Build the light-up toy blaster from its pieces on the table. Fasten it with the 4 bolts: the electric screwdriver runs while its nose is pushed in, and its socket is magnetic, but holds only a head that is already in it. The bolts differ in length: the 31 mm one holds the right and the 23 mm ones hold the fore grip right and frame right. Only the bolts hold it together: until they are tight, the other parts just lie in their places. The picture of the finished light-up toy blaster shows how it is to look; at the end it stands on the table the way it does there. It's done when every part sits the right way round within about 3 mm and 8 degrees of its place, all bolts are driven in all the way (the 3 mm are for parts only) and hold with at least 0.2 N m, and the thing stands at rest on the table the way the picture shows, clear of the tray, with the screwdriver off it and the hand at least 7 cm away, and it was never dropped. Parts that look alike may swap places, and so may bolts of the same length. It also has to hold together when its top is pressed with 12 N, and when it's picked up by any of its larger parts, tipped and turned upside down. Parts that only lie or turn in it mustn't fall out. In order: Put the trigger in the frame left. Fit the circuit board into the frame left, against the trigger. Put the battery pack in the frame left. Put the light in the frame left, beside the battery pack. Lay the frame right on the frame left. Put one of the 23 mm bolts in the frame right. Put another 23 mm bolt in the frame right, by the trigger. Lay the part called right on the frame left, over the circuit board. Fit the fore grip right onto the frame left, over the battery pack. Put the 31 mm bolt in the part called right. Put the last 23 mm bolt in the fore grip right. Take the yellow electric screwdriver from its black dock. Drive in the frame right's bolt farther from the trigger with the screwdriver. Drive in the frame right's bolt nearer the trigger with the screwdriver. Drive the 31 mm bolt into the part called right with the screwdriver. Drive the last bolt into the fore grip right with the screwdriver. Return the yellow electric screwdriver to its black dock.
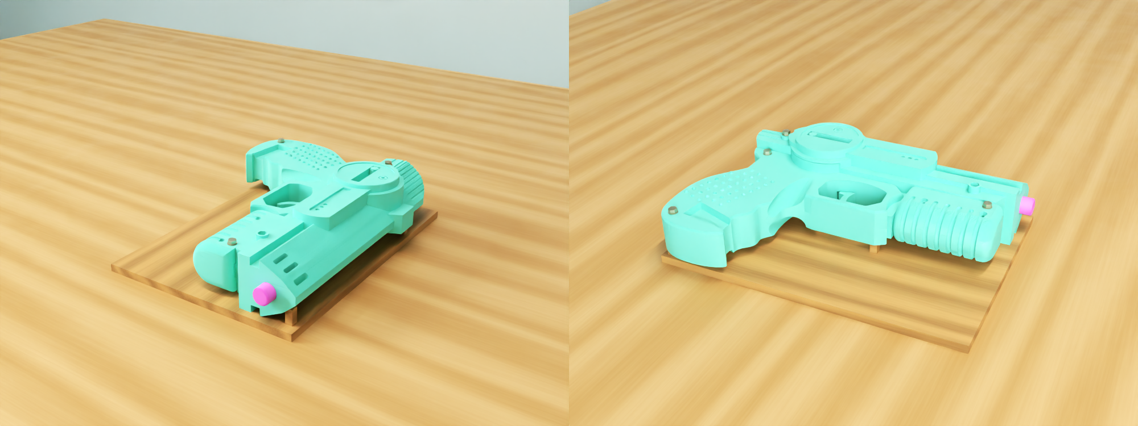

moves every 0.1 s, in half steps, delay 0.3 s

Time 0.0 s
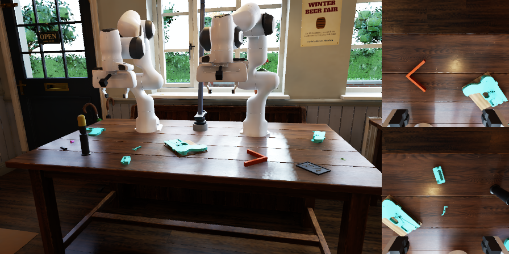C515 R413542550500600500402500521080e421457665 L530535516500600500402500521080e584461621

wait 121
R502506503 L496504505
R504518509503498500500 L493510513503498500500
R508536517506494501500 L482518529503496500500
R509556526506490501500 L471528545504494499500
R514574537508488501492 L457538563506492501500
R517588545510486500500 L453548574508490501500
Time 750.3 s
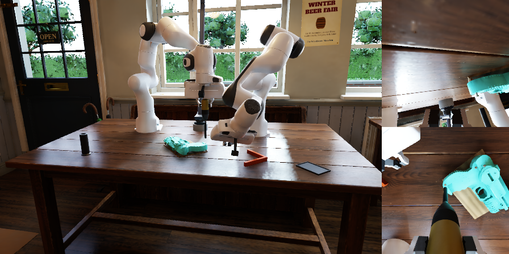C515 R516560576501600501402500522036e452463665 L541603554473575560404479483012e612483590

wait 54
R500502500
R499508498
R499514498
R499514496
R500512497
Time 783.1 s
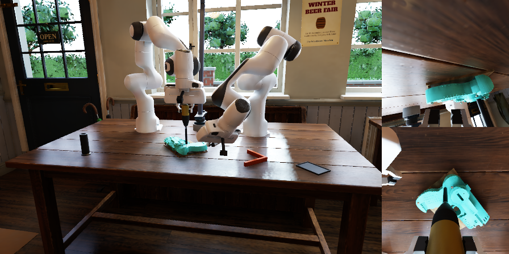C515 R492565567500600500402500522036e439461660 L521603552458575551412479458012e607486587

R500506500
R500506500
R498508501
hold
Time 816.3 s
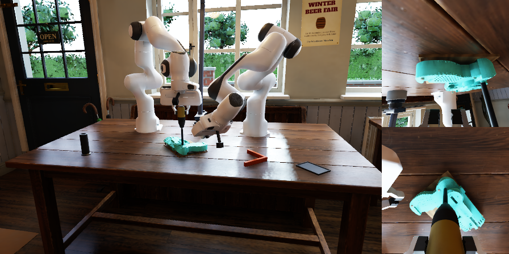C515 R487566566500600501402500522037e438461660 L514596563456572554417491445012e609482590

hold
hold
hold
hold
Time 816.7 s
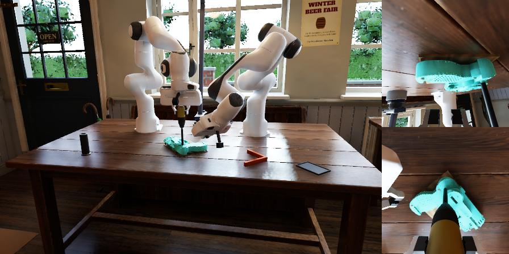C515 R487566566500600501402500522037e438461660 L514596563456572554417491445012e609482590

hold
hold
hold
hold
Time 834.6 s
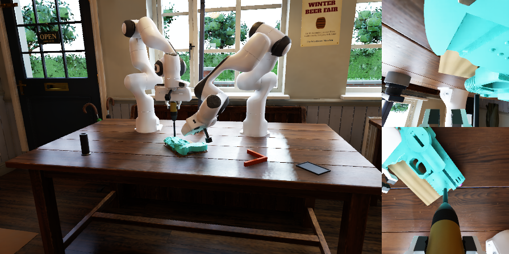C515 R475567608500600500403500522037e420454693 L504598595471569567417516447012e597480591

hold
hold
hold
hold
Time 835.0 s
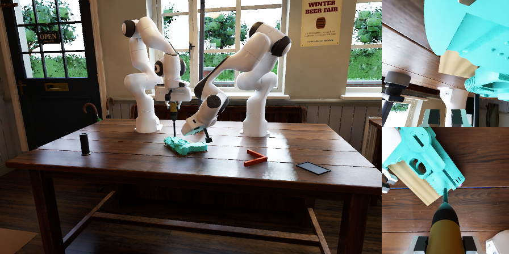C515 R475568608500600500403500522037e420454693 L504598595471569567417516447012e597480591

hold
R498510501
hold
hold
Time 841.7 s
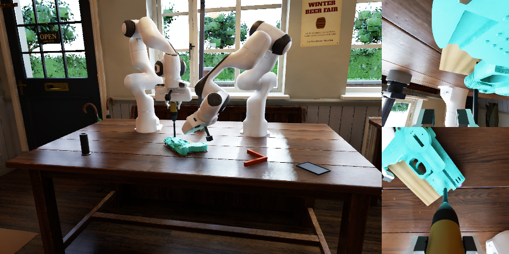C515 R475567608500600500403500522037e420454693 L505593592471569567417516447037e599475596

R480480493 L513444470
R459480489500498500500 L508466481
R435478481500496500500 L504484492
R415476477500494500500
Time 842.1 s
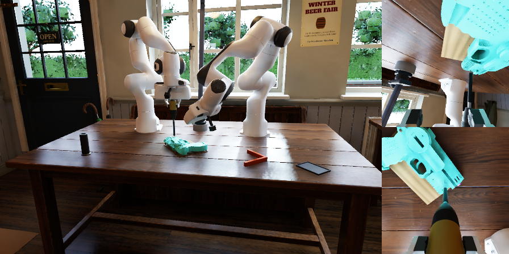C515 R473564608500600500402500522037e418454696 L509578584471569566417516446050e602469605

R401476475500494500500
R395478472500494500500
R394480467501494502500
R393478466500494503500
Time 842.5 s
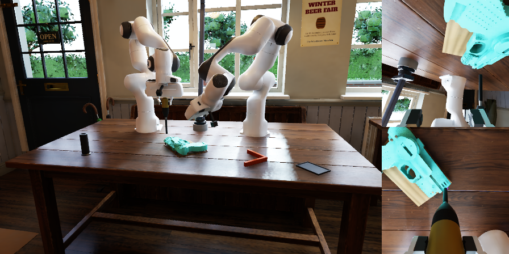C515 R458560604500600500402500518037e414455702 L509574582471569566417516447050e602468605

R393476466498494501500
R394474467498494501500
R396474466500494500500
R394476467501494502500e491498484
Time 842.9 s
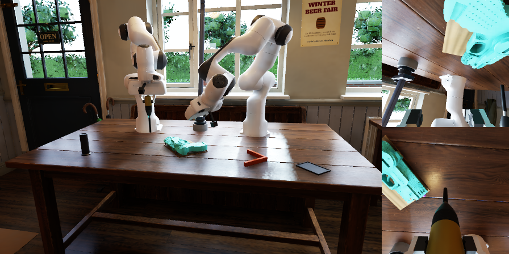C515 R436556598500600500401500513037e412456704 L509574582471569567417516447050e602468605

R393478469500494503500
R392478467498494501500
R391474470498494501500
R393474471501494502500
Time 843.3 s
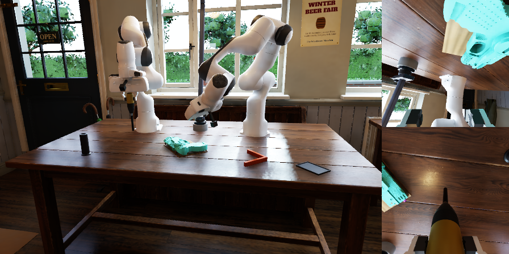C515 R417551592501600500400501509037e411456703 L509574582471569567417516447050e602468605

R393474469500494503500
R393480469498494501500
R392480467498494501500
R394486470
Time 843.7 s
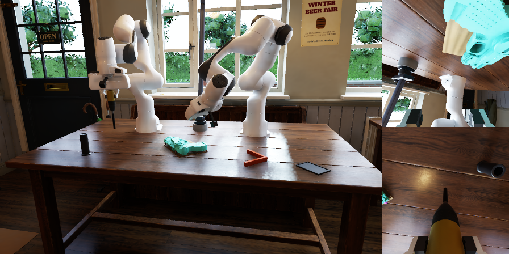C515 R394547586501600500400501504037e410455698 L509574582471569566417516447050e602468605

R407492473500496503500
R425500477500496503500
R448508482498496501500
R470514487
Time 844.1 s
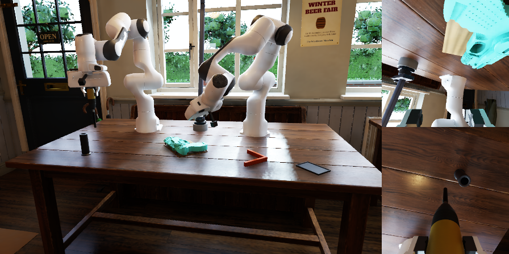C515 R372543579501600500400501499037e410455687 L509574582471569566417516447050e602468605

R488514494
R499512498501500502500
hold
hold
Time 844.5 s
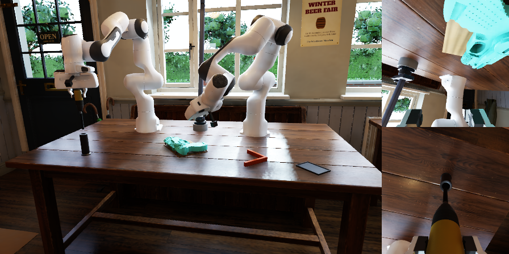C515 R359545576501600499400501497037e411455678 L509574582471569566417516447050e602468605

hold
hold
hold
hold
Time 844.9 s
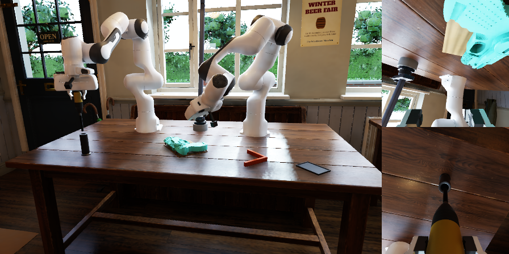C515 R359546575500600500400500497037e411456676 L509574582471569567417516447050e602468605

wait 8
R500502500
R500508500
R498520501
R498528501
R500540500
R502550499
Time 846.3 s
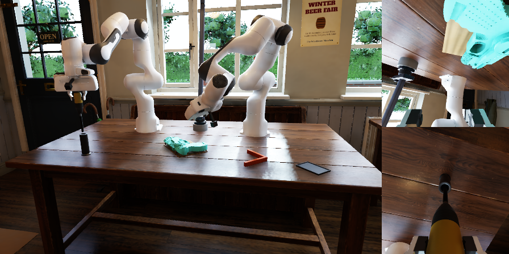C515 R359548575500600500400500496037e411456676 L509574582471569567417516447050e602468605

R502558499
R500558497
R502558499
R501556502
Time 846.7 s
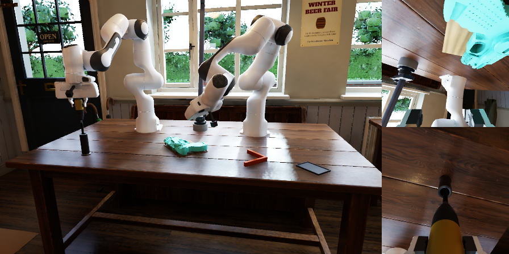C515 R359557575500600500400500496037e412456671 L509574582471569567417516447050e602468605

R501550502
R500542503
R498528501
R498518501
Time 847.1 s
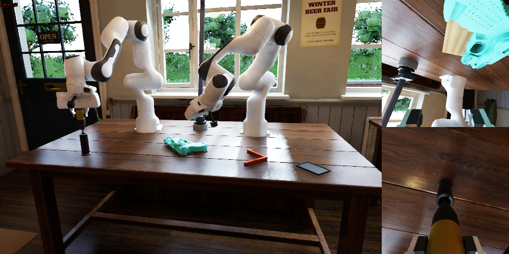C515 R360571575500600500400500497037e414459661 L509574582471569566417516447050e602468605

R500510500
R500508500500500500519
hold
hold
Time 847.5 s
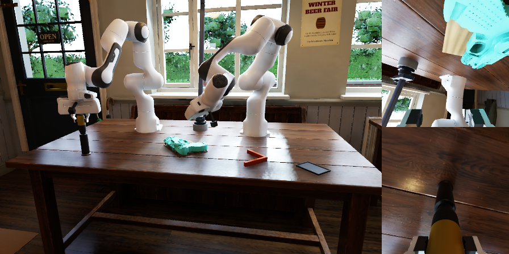C515 R360576576501600500400501497037e414460658 L509574582471569567417516447050e602468605

hold
hold
hold
hold
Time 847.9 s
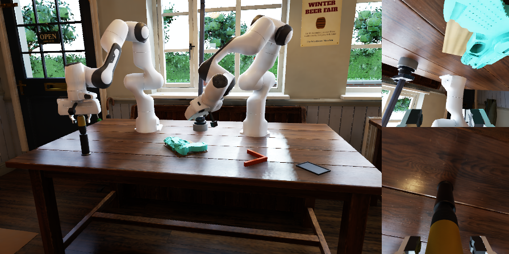C515 R359577575501600500400501497056e414461657 L509574582471569567417516447050e602468605

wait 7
R500492500
R500482500
R500460500
R500442500
R498436501
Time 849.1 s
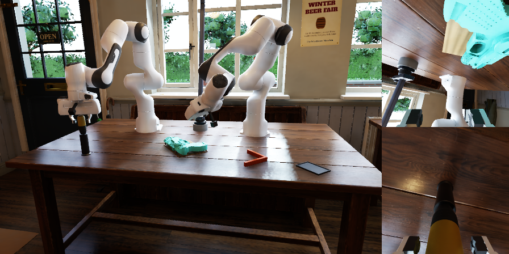C515 R359576576500600500400500497056e414460659 L509574582471569567417516447050e602468605

R500448503
R501468502
hold
hold
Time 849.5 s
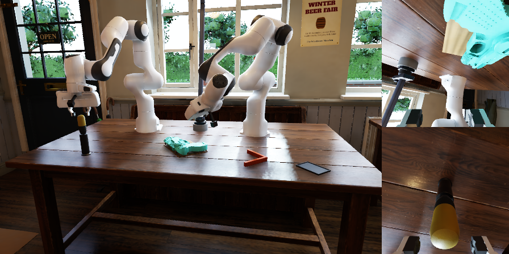C515 R359566576500600499400500497056e413458666 L509574582471569567417516447050e602468605

R499500498
hold
R500500500
hold
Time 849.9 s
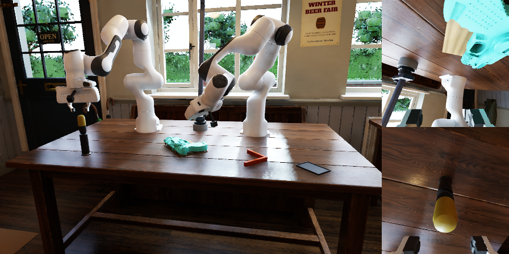C515 R360562576500600500400500497056e413457668 L509574582471569567417516447050e602468605

hold
hold
hold
hold
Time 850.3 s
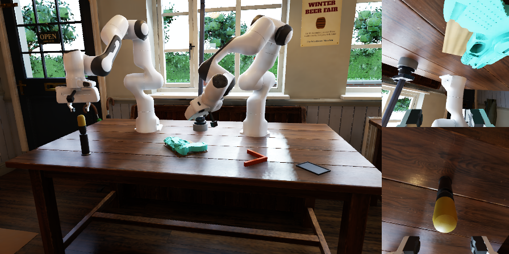C515 R359562576500600500400500497056e413457668 L509574582471569567417516447050e602468605

hold
hold
hold
hold
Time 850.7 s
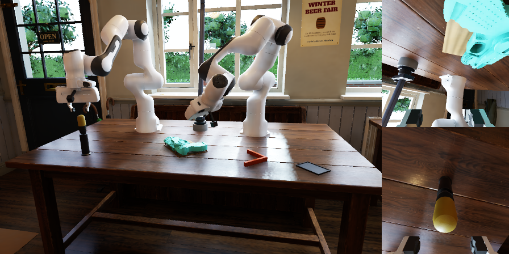C515 R359562576500600500400500497056e413457668 L509574582471569567417516447050e602468605

done
